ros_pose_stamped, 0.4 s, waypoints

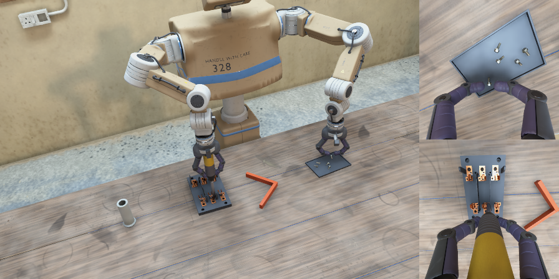R 422 -235 134, 1 1 -100, 9 100 1, 26, tips 0 -22 145, 0 21 146. L 400 269 19, 0 0 -100, -40 -92 0, 14, tips 0 16 130, 0 -15 130. Base. Camera 1372 -416 1025, -78 16 -61, 29 95 -12
right_pose: {position: {x: 0.4218, y: -0.2348, z: 0.1340}, orientation: {x: 0.044, y: 0.999, z: 0.003, w: 0.002}}
right_gripper: {position: 0.0257}
right_thumb: {thumb_x: 0.0000, thumb_y: -0.0217, thumb_z: 0.1452}
right_index: {index_x: 0.0000, index_y: 0.0205, index_z: 0.1457}
left_pose: {position: {x: 0.3999, y: 0.2690, z: 0.0188}, orientation: {x: 0.979, y: -0.205, z: 0.000, w: 0.000}}
left_gripper: {position: 0.0144}
left_thumb: {thumb_x: 0.0000, thumb_y: 0.0161, thumb_z: 0.1297}
left_index: {index_x: 0.0000, index_y: -0.0149, index_z: 0.1303}
base: {forward: 0.0000, left: 0.0000, turn_left: 0.000}

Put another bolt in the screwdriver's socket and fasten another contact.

right_pose: {position: {x: 0.4205, y: -0.2350, z: 0.1241}, orientation: {x: 0.044, y: 0.999, z: 0.006, w: 0.002}}
right_gripper: {position: 0.0109}
right_thumb: {thumb_x: 0.0000, thumb_y: 0.0004, thumb_z: 0.1365}
right_index: {index_x: 0.0000, index_y: -0.0111, index_z: 0.1310}
left_pose: {position: {x: 0.4002, y: 0.2687, z: 0.0189}, orientation: {x: 0.979, y: -0.205, z: -0.001, w: 0.000}}
left_gripper: {position: 0.0143}
left_thumb: {thumb_x: 0.0000, thumb_y: 0.0162, thumb_z: 0.1294}
left_index: {index_x: 0.0000, index_y: -0.0148, index_z: 0.1304}
